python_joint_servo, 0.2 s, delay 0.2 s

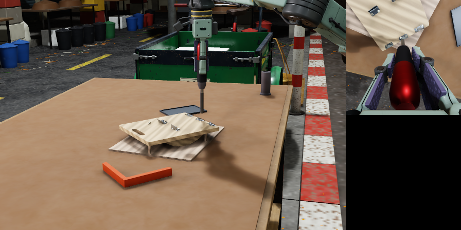R joints -64 113 81 99 65 95 -55, 701 89 212, -1 0 -100, 30 -95 0, 29. Torso joints 609. Base. Camera 386 1511 483, 27 -92 -28, -96 -27 -2
arm.servo_j([-1.124, 1.973, 1.410, 1.728, 1.140, 1.658, -0.964])
arm.gripper.move(0.029)
torso.move(0.609)
base.move(0.000, 0.000, 0.000)

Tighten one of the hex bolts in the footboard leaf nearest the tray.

arm.servo_j([-1.077, 1.974, 1.427, 1.695, 1.145, 1.656, -0.974])
arm.gripper.move(0.015)
